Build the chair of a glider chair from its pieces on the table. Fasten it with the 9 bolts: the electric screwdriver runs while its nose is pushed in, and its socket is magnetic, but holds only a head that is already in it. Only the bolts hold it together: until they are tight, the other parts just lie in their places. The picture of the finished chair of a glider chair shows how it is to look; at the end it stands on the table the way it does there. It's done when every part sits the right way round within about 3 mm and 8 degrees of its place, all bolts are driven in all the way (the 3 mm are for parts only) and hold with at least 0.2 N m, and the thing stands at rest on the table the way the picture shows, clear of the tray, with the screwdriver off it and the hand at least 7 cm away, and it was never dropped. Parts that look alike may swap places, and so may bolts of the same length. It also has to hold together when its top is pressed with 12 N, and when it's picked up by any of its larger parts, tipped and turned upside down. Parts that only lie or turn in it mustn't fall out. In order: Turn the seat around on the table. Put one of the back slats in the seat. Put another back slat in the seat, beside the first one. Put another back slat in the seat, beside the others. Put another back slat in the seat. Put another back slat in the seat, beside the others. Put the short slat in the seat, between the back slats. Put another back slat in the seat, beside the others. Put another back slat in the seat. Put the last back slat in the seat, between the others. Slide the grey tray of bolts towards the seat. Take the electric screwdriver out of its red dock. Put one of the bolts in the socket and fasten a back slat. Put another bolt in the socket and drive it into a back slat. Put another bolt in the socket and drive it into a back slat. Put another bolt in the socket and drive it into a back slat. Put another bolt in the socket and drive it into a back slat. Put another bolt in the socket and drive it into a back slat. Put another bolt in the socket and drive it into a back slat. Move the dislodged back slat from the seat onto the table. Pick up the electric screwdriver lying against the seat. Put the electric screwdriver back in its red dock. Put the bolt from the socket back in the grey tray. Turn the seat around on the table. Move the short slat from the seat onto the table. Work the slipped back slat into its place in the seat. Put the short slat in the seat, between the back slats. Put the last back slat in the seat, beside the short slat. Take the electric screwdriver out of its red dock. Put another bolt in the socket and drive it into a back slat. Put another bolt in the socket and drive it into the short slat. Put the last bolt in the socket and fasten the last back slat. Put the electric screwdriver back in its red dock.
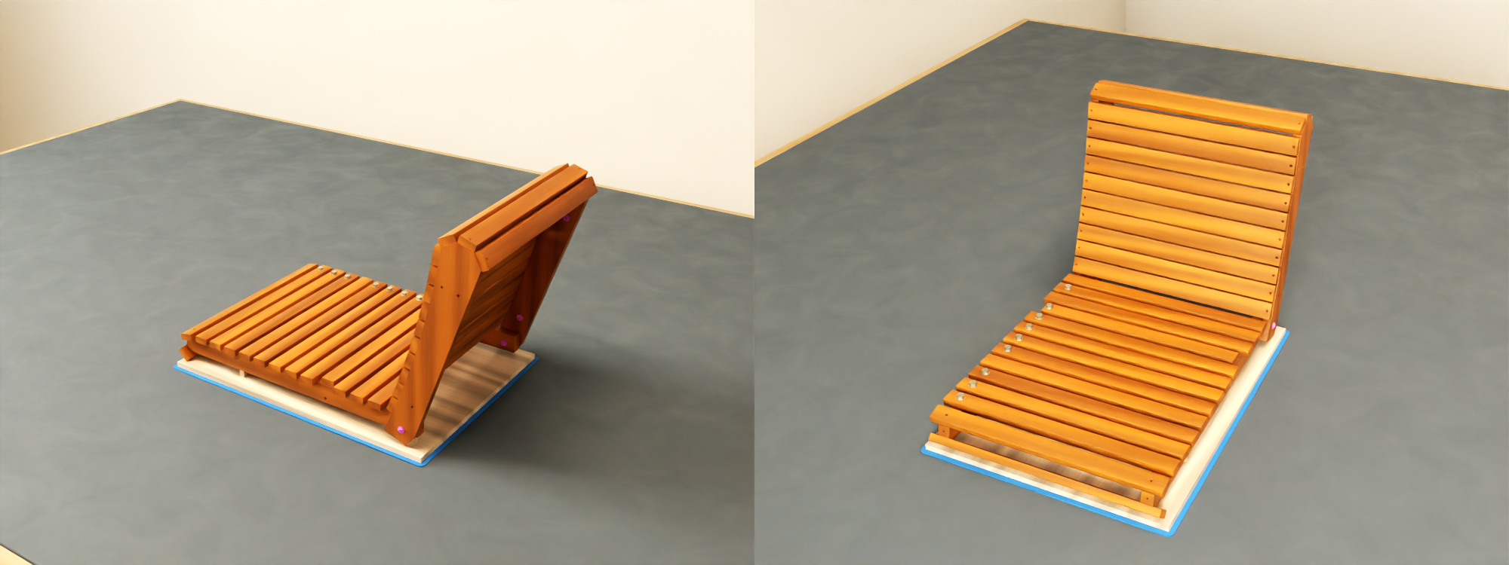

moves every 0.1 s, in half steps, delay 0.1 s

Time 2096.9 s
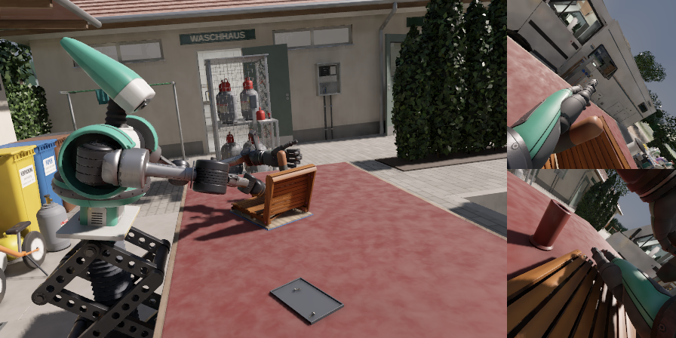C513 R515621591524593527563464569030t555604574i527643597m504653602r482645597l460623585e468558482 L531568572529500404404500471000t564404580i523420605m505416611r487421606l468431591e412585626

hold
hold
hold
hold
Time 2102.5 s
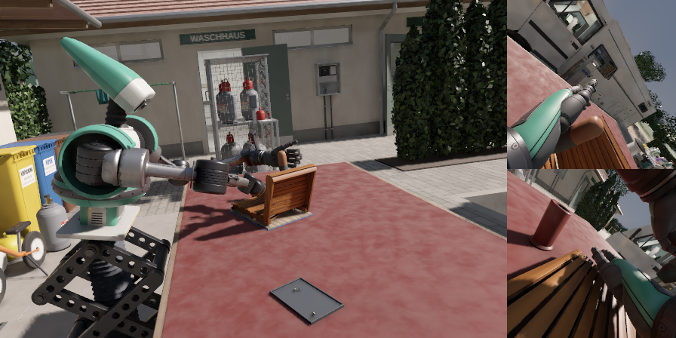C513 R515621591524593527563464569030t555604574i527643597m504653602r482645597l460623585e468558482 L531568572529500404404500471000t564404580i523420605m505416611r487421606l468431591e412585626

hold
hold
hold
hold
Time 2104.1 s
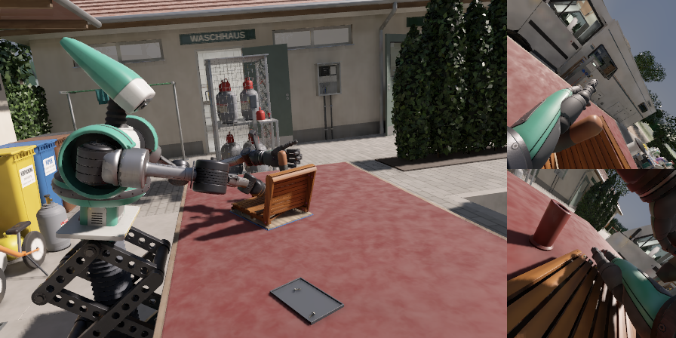C513 R515621591524593527563464569030t555604574i527643597m504653602r482645597l460623585e468558482 L531568572529500404404500471000t564404580i523420605m505416611r487421606l468431591e412585626

hold
hold
hold
hold
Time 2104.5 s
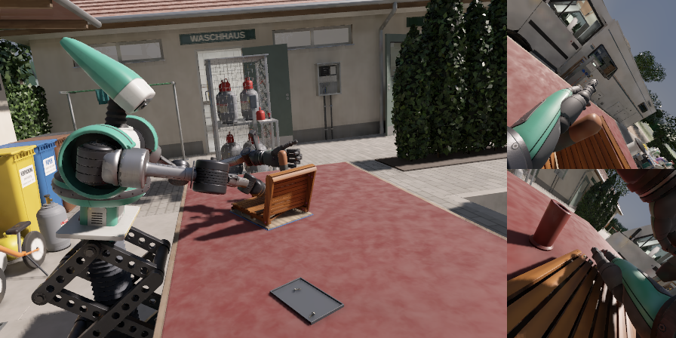C513 R515621591524593527563464569030t555604574i527643597m504653602r482645597l460623585e468558482 L531568572529500404404500471000t564404580i523420605m505416611r487421606l468431591e412585626

hold
hold
hold
hold
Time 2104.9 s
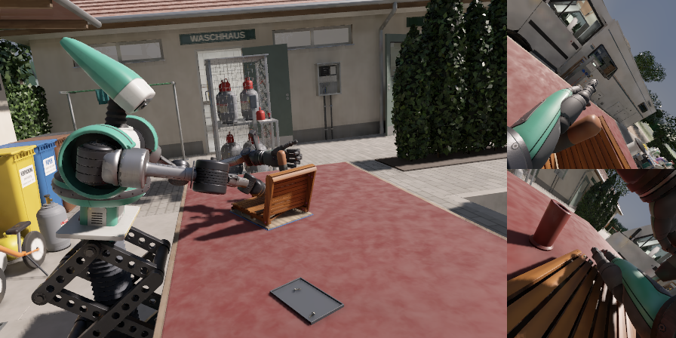C513 R515621591524593527563464569030t555604574i527643597m504653602r482645597l460623585e468558482 L531568572529500404404500471000t564404580i523420605m505416611r487421606l468431591e412585626

hold
hold
hold
hold
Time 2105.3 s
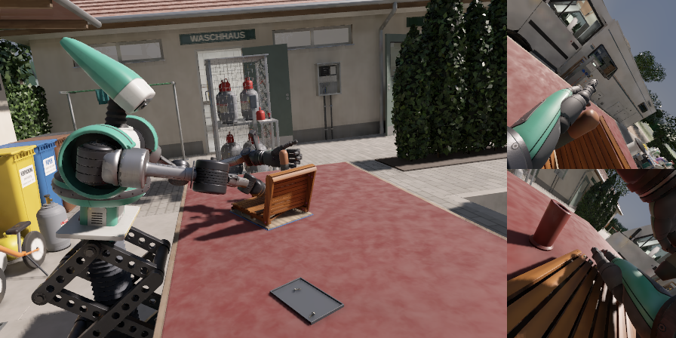C513 R515621591524593527563464569030t555604574i527643597m504653602r482645597l460623585e468558482 L531568572529500404404500471000t564404580i523420605m505416611r487421606l468431591e412585626

hold
hold
hold
hold
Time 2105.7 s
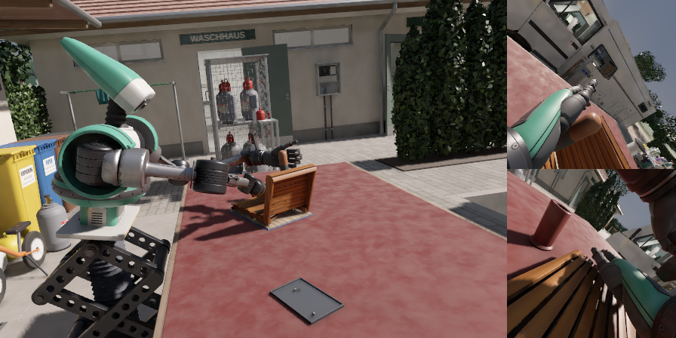C513 R515621591524593527563464569030t555604574i527643597m504653602r482645597l460623585e468558482 L531568572529500404404500471000t564404580i523420605m505416611r487421606l468431591e412585626

hold
hold
hold
hold
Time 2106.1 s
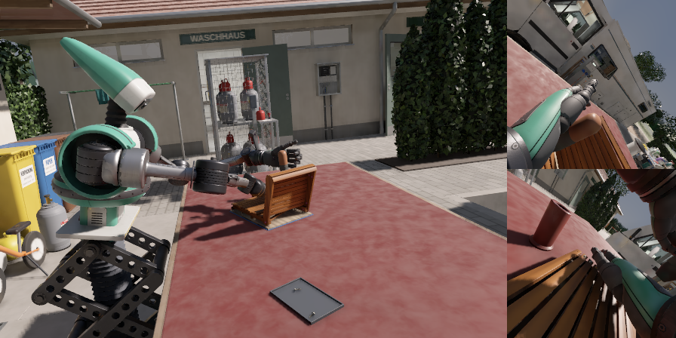C513 R515621591524593527563464569030t555604574i527643597m504653602r482645597l460623585e468558482 L531568572529500404404500471000t564404580i523420605m505416611r487421606l468431591e412585626

hold
hold
hold
hold
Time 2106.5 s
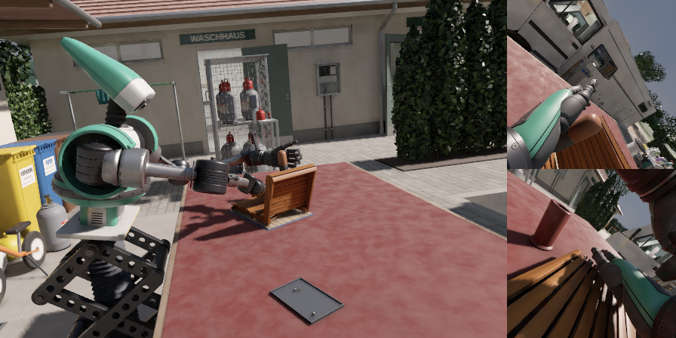C513 R515621591524593527563464569030t555604574i527643597m504653602r482645597l460623585e468558482 L531568572529500404404500471000t564404580i523420605m505416611r487421606l468431591e412585626

hold
hold
hold
hold
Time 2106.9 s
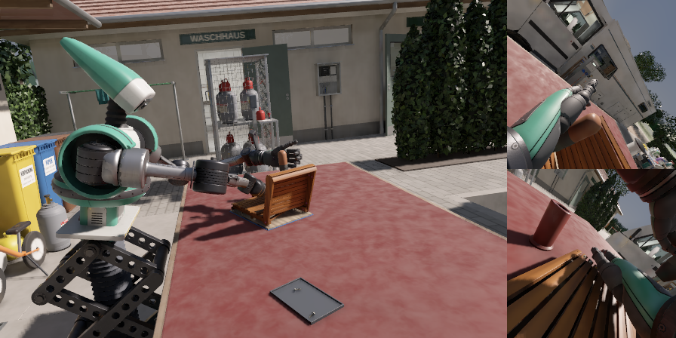C513 R515621591524593527563464569030t555604574i527643597m504653602r482645597l460623585e468558482 L531568572529500404404500471000t564404580i523420605m505416611r487421606l468431591e412585626

hold
hold
hold
hold
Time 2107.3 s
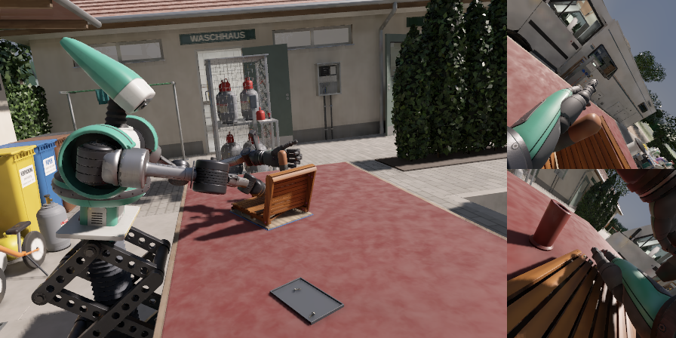C513 R515621591524593527563464569030t555604574i527643597m504653602r482645597l460623585e468558482 L531568572529500404404500471000t564404580i523420605m505416611r487421606l468431591e412585626

hold
hold
hold
hold
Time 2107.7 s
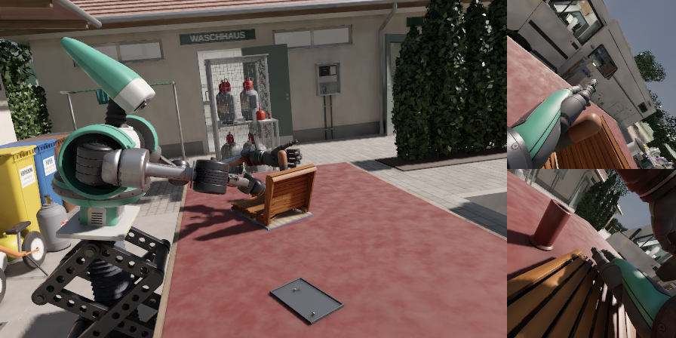C513 R515621591524593527563464569030t555604574i527643597m504653602r482645597l460623585e468558482 L531568572529500404404500471000t564404580i523420605m505416611r487421606l468431591e412585626

hold
hold
hold
hold
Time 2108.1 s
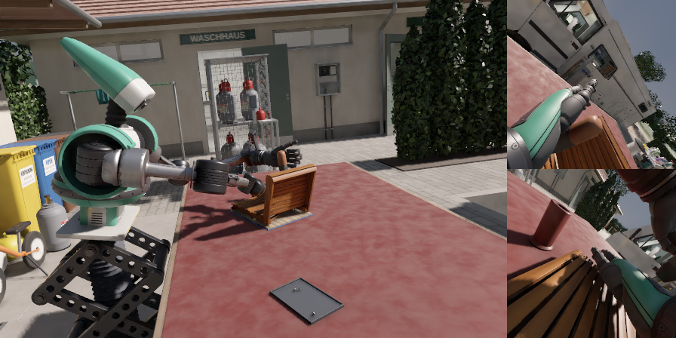C513 R515621591524593527563464569030t555604574i527643597m504653602r482645597l460623585e468558482 L531568572529500404404500471000t564404580i523420605m505416611r487421606l468431591e412585626

hold
hold
hold
hold
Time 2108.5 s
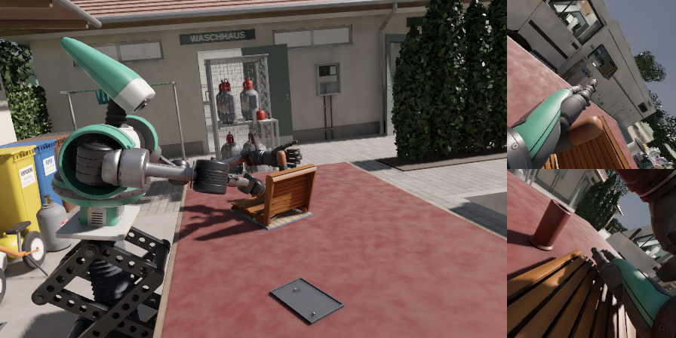C513 R515621591524593527563464569030t555604574i527643597m504653602r482645597l460623585e468558482 L531568572529500404404500471000t564404580i523420605m505416611r487421606l468431591e412585626

hold
hold
hold
hold
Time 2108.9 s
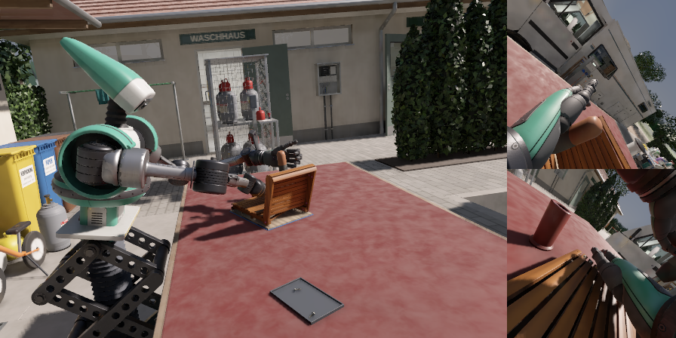C513 R515621591524593527563464569030t555604574i527643597m504653602r482645597l460623585e468558482 L531568572529500404404500471000t564404580i523420605m505416611r487421606l468431591e412585626

hold
hold
hold
hold
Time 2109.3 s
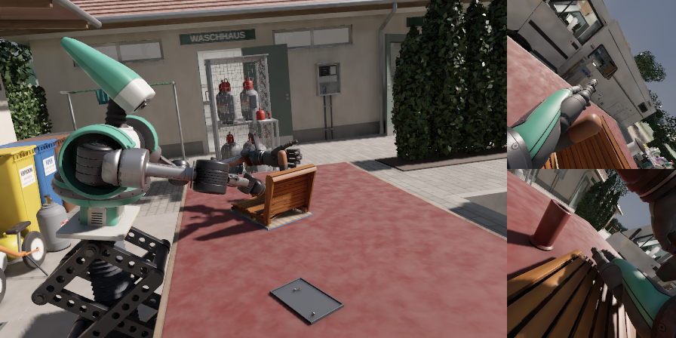C513 R515621591524593527563464569030t555604574i527643597m504653602r482645597l460623585e468558482 L531568572529500404404500471000t564404580i523420605m505416611r487421606l468431591e412585626

hold
hold
hold
hold
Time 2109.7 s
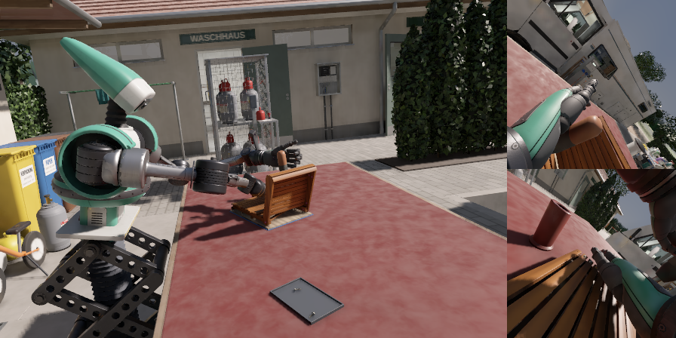C513 R515621591524593527563464569030t555604574i527643597m504653602r482645597l460623585e468558482 L531568572529500404404500471000t564404580i523420605m505416611r487421606l468431591e412585626

hold
hold
hold
hold
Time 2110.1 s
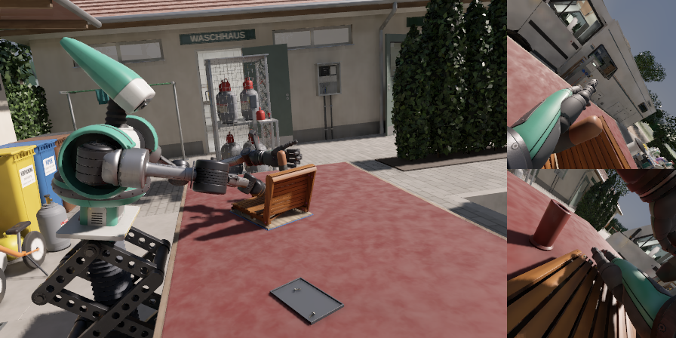C513 R515621591524593527563464569030t555604574i527643597m504653602r482645597l460623585e468558482 L531568572529500404404500471000t564404580i523420605m505416611r487421606l468431591e412585626

hold
hold
hold
hold
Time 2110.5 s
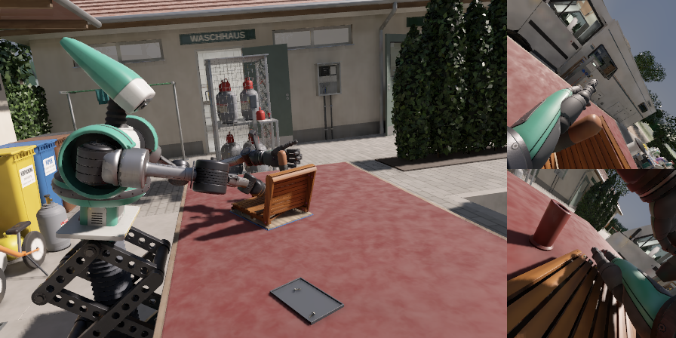C513 R515621591524593527563464569030t555604574i527643597m504653602r482645597l460623585e468558482 L531568572529500404404500471000t564404580i523420605m505416611r487421606l468431591e412585626

hold
hold
hold
hold
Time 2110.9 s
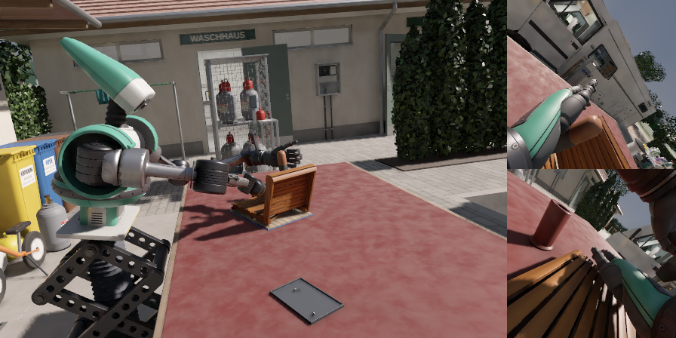C513 R515621591524593527563464569030t555604574i527643597m504653602r482645597l460623585e468558482 L531568572529500404404500471000t564404580i523420605m505416611r487421606l468431591e412585626

hold
hold
hold
hold
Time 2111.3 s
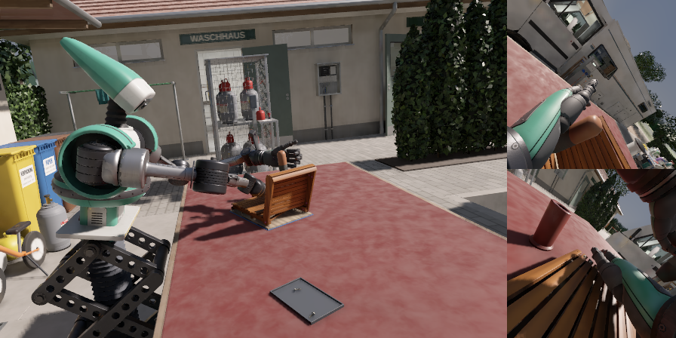C513 R515621591524593527563464569030t555604574i527643597m504653602r482645597l460623585e468558482 L531568572529500404404500471000t564404580i523420605m505416611r487421606l468431591e412585626

hold
hold
hold
hold
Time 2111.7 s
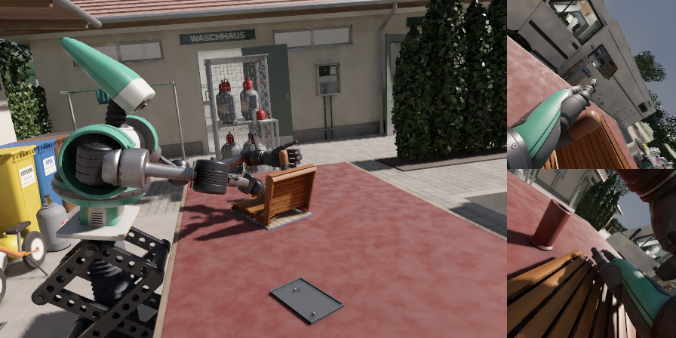C513 R515621591524593527563464569030t555604574i527643597m504653602r482645597l460623585e468558482 L531568572529500404404500471000t564404580i523420605m505416611r487421606l468431591e412585626

hold
hold
hold
hold
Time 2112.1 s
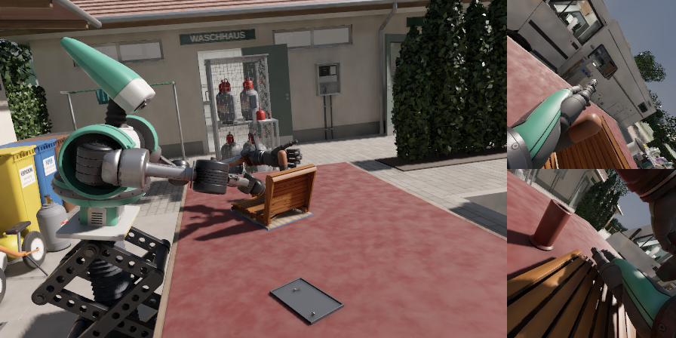C513 R515621591524593527563464569030t555604574i527643597m504653602r482645597l460623585e468558482 L531568572529500404404500471000t564404580i523420605m505416611r487421606l468431591e412585626

hold
hold
hold
hold
